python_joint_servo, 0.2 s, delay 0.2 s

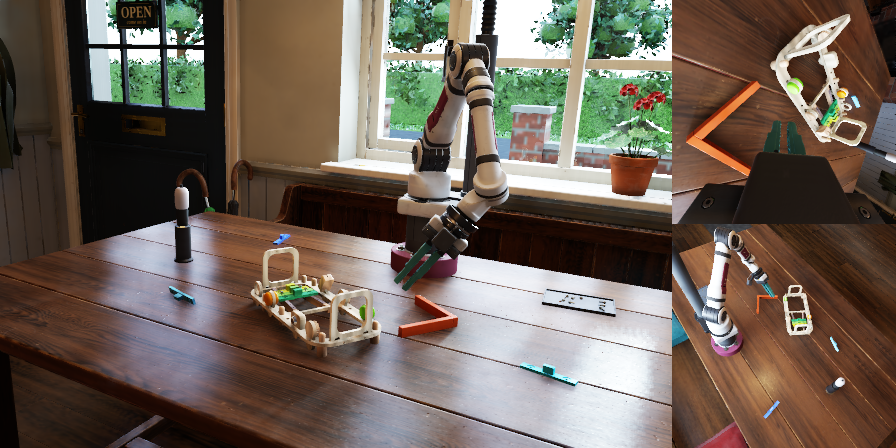R joints -37 38 111 -66 61 44, 363 91 90, 26 -55 -79, 18 -78 60, 9. Camera 1375 488 471, -85 -46 -24, -49 87 3
arm.servo_j([-0.644, 0.665, 1.941, -1.154, 1.068, 0.765])
arm.gripper.move(0.009)

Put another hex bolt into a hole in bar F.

arm.servo_j([-0.759, 0.675, 1.978, -1.261, 1.066, 0.665])
arm.gripper.move(0.010)
